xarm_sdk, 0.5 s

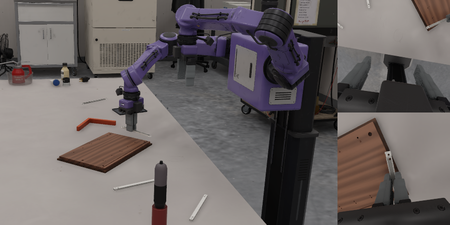R 552 -108 58, -1 0 -100, -82 -57 1, 9. L 406 123 309, 0 0 -100, 0 -100 0, 94. Base. Camera 872 1626 667, -25 -92 -29, -97 25 4
right.set_servo_cartesian([552.3, -107.7, 57.9, 179.4, 0.1, -55.0])
right.set_gripper_position(85)
left.set_servo_cartesian([406.3, 123.5, 309.2, 179.9, -0.2, -0.1])
left.set_gripper_position(850)
base.move(0.0, 0.0, 0.0)

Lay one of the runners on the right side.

right.set_servo_cartesian([607.1, -110.5, 41.9, 180.0, -0.2, -42.6])
right.set_gripper_position(3)
left.set_servo_cartesian([406.2, 123.5, 308.6, 180.0, -0.2, -0.1])
